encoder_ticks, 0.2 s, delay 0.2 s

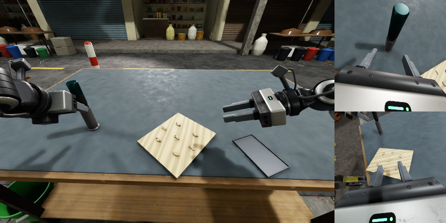R joints 45 66 -37 111 -60 57 -47, 440 -166 148, 23 86 -46, 97 -26 0, 41. L joints 83 81 -71 139 -124 84 -109, 425 320 151, 68 18 -71, 25 -97 1, 70. Torso joints 260. Base. Camera 127 4 387, 79 4 -61, 5 -100 0
2558,2800,1627,3313,1368,2700,1513,41,2994,2974,1238,3624,637,3001,813,70,260,0,0,2048

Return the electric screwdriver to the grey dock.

done
